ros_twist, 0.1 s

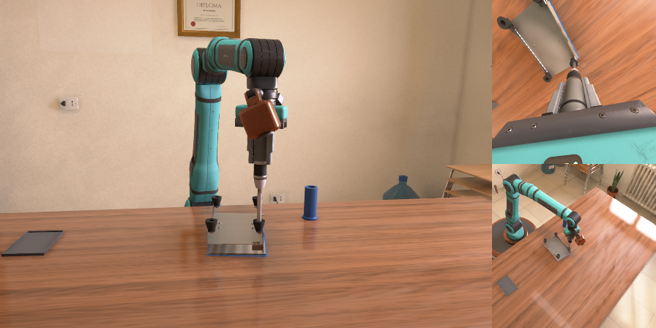R 709 -225 238, 1 0 -100, 79 61 0, 30. Base. Camera 1427 -802 418, -78 58 -21, 59 80 2

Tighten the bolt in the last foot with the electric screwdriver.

twist: {linear: {x: 0.000, y: 0.000, z: 0.000}, angular: {x: 0.00, y: 0.00, z: 0.00}}
gripper: {position: 0.020}
cmd_vel: {linear: {x: 0.000, y: 0.000}, angular: {z: 0.00}}
